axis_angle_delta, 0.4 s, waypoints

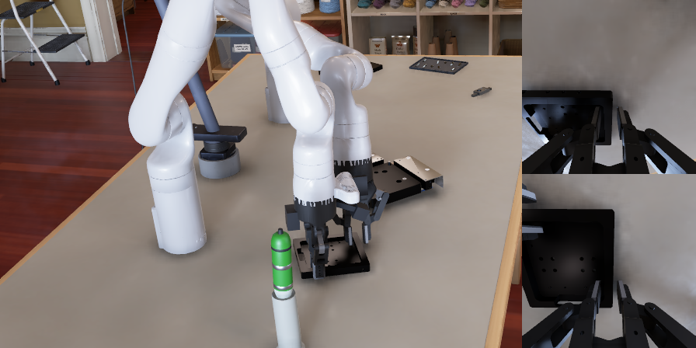R 373 -400 34, -5 -2 -100, 45 -90 0, 24. L 417 -277 32, 7 -26 -96, 90 44 -5, 24. Camera 810 -1582 851, -36 82 -44, 93 35 -12

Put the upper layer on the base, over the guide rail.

right position: 0.0 -0.1 0.0; gripper: 0.0
left gripper: 0.0
